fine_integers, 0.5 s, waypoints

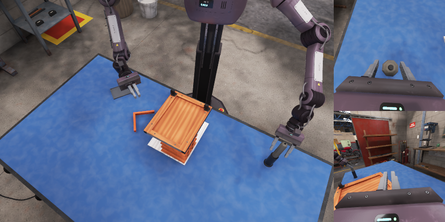R 508 -291 326, 75 66 -7, 66 -75 0, 9. L 580 422 166, 56 -20 -80, -34 -94 0, 60. Base. Camera 1133 42 1186, -54 -16 -83, -23 97 -4
50826,-29120,32598,-18731,-7028,-17458,944,58008,42181,16568,28393,-5041,9374,5981,0,0,0

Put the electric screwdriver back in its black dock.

50756,-29100,32643,-18726,-7022,-17462,916,54221,43735,22518,28391,-5047,9374,5981,4,-10,2
